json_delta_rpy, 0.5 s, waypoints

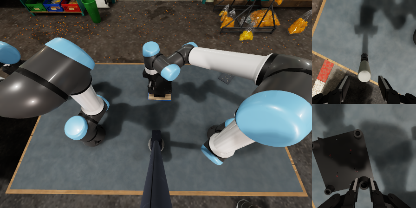R 352 24 175, 0 -1 -100, -97 26 0, 23. L 334 713 254, 1 0 -100, -88 -47 -1, 63. Camera -99 1 842, 43 0 -90, 1 -100 0

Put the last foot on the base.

{"right": {"position": {"x": -13.6, "y": 24.4, "z": -30.5}, "rotation": {"roll": 0.5, "pitch": -0.2, "yaw": 1.8}, "grip": 0.02}, "left": {"position": {"x": 0.0, "y": -0.1, "z": 0.0}, "rotation": {"roll": -0.1, "pitch": -0.1, "yaw": 0.0}}}
